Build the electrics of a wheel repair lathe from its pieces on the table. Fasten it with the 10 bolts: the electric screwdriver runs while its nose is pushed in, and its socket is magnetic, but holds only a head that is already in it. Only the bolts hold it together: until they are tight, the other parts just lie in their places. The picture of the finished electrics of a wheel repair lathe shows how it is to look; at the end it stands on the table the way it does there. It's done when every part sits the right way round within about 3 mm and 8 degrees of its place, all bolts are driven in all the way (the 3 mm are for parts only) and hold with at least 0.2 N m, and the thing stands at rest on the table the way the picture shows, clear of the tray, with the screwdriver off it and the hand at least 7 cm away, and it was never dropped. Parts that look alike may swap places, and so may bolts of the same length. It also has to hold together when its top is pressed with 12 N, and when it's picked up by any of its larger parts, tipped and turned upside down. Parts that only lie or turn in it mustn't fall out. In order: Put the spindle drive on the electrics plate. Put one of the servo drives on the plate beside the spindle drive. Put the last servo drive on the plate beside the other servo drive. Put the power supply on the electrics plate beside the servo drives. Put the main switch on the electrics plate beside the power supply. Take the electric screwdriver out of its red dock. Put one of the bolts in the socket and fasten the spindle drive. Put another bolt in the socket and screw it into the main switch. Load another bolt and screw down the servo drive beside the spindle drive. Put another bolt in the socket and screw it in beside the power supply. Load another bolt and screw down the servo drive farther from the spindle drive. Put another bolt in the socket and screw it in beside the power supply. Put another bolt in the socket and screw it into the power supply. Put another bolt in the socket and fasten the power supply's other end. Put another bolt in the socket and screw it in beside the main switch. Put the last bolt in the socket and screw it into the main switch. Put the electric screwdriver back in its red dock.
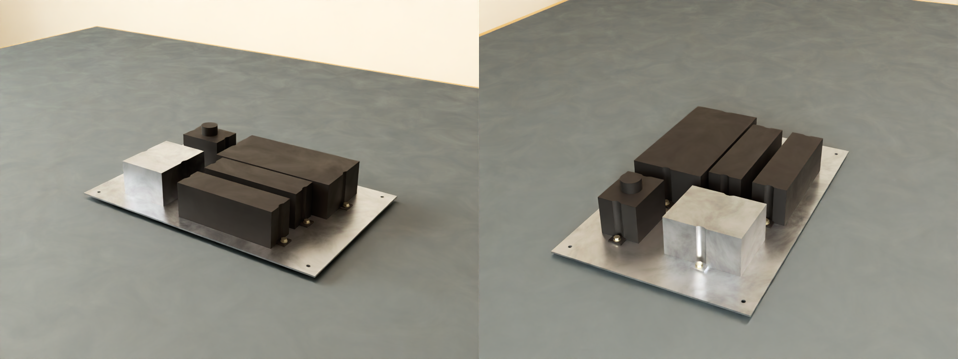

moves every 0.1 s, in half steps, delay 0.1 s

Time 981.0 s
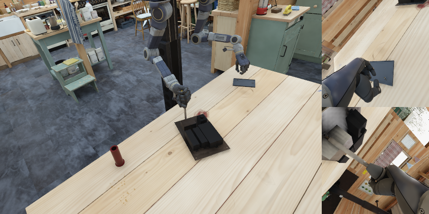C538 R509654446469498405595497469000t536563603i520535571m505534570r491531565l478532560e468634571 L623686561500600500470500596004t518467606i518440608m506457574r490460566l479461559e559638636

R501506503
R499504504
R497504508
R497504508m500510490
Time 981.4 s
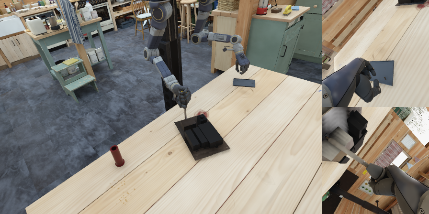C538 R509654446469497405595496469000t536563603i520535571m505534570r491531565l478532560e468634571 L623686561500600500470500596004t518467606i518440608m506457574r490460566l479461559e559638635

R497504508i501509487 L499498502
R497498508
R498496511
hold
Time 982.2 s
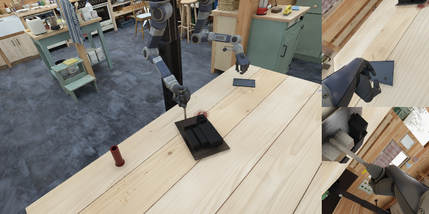C538 R508654448469496405595496469000t536563603i520535571m505534570r491531564l478532560e468634572 L623686561500600500470500596004t518467606i518440608m506457574r490460566l479461559e559638636

R502500497
Rm500509489
R500496500
hold
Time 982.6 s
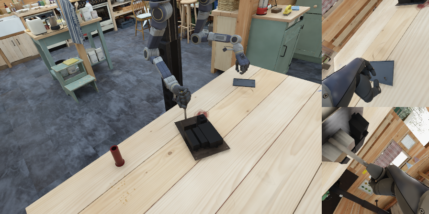C538 R509655447469497405595496469000t536563603i520535571m505534570r491531565l478532560e468634571 L623686561500600500470500596004t518467606i518440608m506457574r490460566l479461559e559638636

Rl501509491
Ri501509486
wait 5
Ri502509486
hold
hold
Rm501510490
hold
Rm500510490
hold
hold
hold
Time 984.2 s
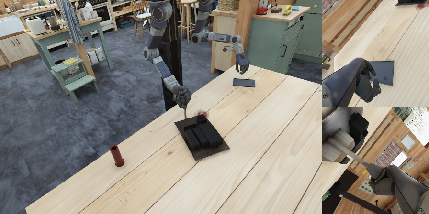C538 R509655447469497405595496469000t536563603i520535571m506534570r491531565l478532560e468634571 L623686561500600500470500596004t518467606i518440608m506457574r490460566l479461559e559638636

hold
hold
hold
Ri501509486
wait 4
R500502500503500499500
R499506497
R499508497504500501500
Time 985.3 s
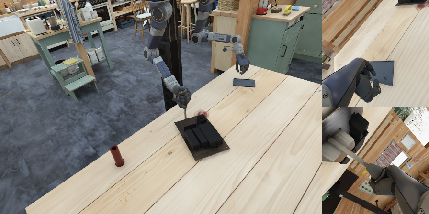C538 R509655446469497405595496469000t536563603i520535571m506534570r491531565l478532560e469634571 L623686561500600500470500596004t518467606i518440608m506457574r490460566l479461559e559638636

R502510497506500502500l501508491
R502512497506500502500r500510487
R502514497
R501514498504500501500
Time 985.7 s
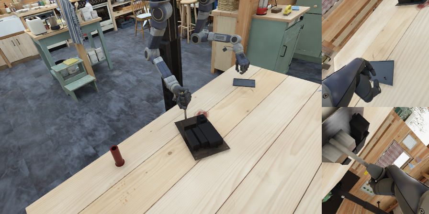C538 R509656445469500405595498469000t536563603i520535571m506534570r491531565l478532560e470635570 L623686562500600500470500596004t518467606i518440608m506457574r490460566l479461559e559638636

R501514498504500501500
hold
R502514501
R501512503502500501500
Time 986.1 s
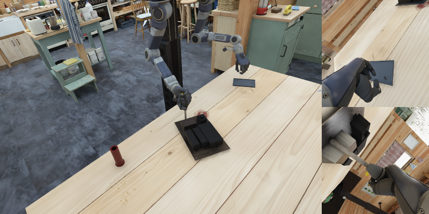C538 R509657444469502405595499469000t536563603i520535571m506534570r491531565l478532560e470635570 L623686562500600500470500596004t518467606i518440608m506457574r490460566l479461559e559638636

hold
R501512503
Rm499510490
hold
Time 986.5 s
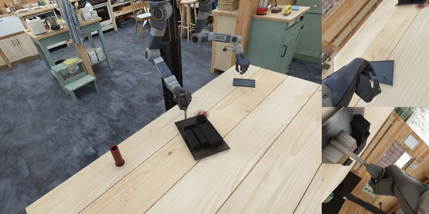C538 R509657444469502405595499469000t536563603i520535571m506534570r491531565l478532560e470635570 L623686562500600500470500596004t518467606i518440608m506457574r490460566l479461559e559638636

Rl501508490
Rm500510490
hold
hold
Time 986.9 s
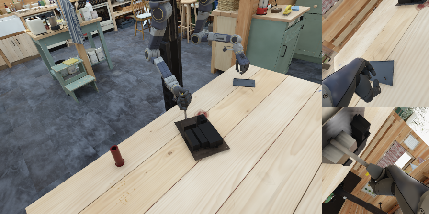C538 R509657444469502405595499469000t536563603i520535571m505534570r491531564l477532560e470635570 L623686562500600500470500596004t518467606i518440608m506457574r490460566l479461559e559638636

Rr499510487
Rl502509491
hold
hold
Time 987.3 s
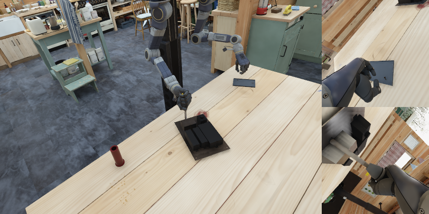C538 R509657444469502405595499469000t536563603i520535571m505534570r491531564l478532560e470635570 L623686562500600500470500596004t518467606i518440608m506457574r490460566l479461559e559638636

hold
hold
hold
hold
